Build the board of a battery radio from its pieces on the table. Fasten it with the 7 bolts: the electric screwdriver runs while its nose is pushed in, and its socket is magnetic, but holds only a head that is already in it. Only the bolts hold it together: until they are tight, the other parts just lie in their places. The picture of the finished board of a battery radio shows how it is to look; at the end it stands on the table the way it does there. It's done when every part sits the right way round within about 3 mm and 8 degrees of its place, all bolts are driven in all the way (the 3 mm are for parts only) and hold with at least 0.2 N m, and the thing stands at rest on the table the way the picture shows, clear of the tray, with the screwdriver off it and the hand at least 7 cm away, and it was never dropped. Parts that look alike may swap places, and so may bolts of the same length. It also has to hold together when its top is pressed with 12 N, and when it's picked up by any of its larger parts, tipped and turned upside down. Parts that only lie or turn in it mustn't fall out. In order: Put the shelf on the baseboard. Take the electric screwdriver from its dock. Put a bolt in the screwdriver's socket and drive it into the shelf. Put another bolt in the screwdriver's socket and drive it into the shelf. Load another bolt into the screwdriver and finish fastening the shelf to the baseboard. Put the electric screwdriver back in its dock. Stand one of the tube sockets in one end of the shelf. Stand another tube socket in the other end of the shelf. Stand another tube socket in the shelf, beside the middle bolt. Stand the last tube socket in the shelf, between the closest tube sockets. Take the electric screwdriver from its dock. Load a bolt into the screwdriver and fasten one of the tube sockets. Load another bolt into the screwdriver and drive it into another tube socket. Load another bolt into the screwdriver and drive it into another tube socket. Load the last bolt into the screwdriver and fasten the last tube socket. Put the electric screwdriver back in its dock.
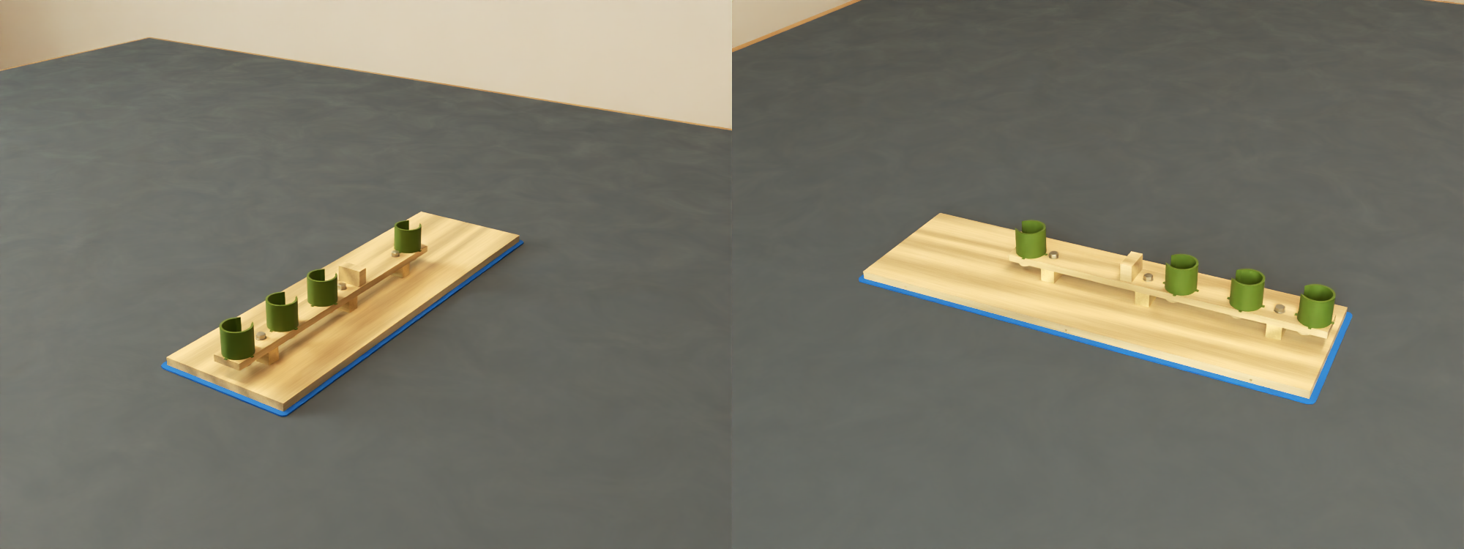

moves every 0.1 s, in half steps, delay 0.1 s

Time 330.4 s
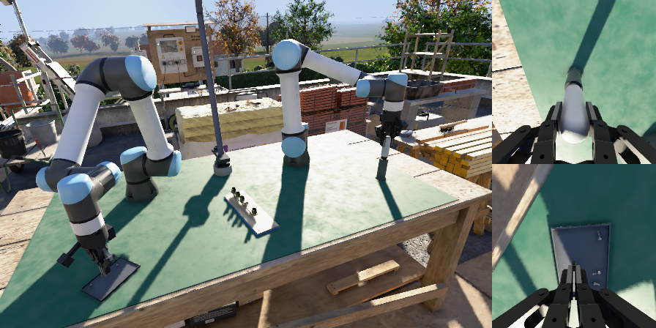C525 R387654403500600501415500552002 L656622550501600501402501482032

L500452500
L500436500
L499426502
L499422502
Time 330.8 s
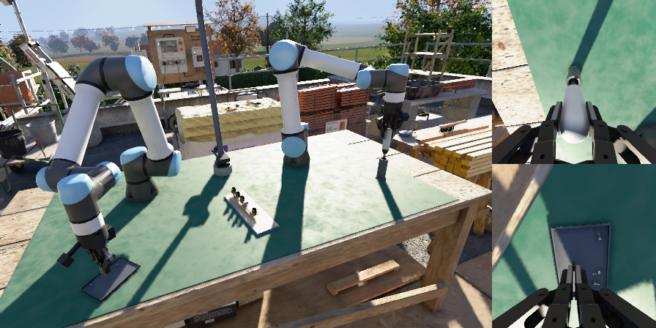C525 R387654403500600501415500552002 L656611550501600501402501482032

L502424501
L503434499
L501446498
L501464498
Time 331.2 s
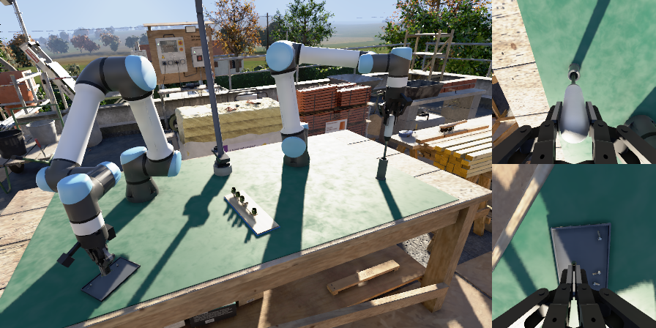C525 R387654403500600501415500552002 L656596550501600501402501482032

L500478500
L500490500
hold
hold
